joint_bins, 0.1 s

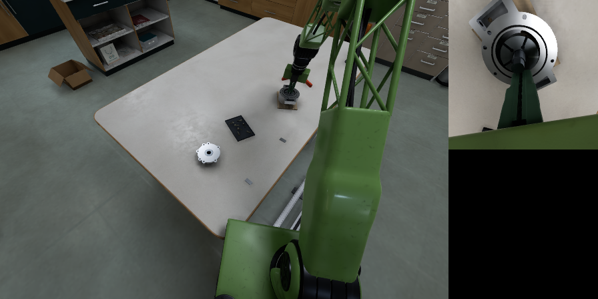R joints 0 44 99 1 37 15, 889 6 74, 1 1 -100, -27 -96 -1, 2. Torso joints 574. Base. Head 10 55. Camera 11 207 725, 57 10 -82, 17 -98 0

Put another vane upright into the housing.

128 128 128 128 128 128 0 128 128 128 128 128 128
